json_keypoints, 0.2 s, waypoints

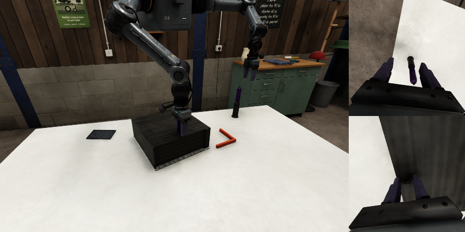R 458 -302 142, 2 0 -100, -98 19 -2, 34. L 413 370 267, 0 0 -100, 91 -42 0, 68. Base. Camera 958 -766 581, -68 57 -46, 65 76 -2
{"right": {"points": [455.5, -301.4, 261.9, 484.2, -306.9, 142.4, 431.4, -296.5, 141.4]}, "left": {"points": [412.6, 370.0, 386.8, 452.7, 351.6, 266.8, 373.1, 388.8, 266.7]}, "base": [0.0, 0.0, 0.000]}

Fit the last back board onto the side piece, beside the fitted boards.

{"right": {"points": [456.2, -302.4, 261.9, 467.6, -303.6, 142.0, 448.0, -299.8, 141.8]}, "left": {"points": [412.7, 371.4, 386.3, 452.6, 352.0, 266.5, 373.0, 389.2, 266.2]}, "base": [0.1, -0.2, 0.000]}
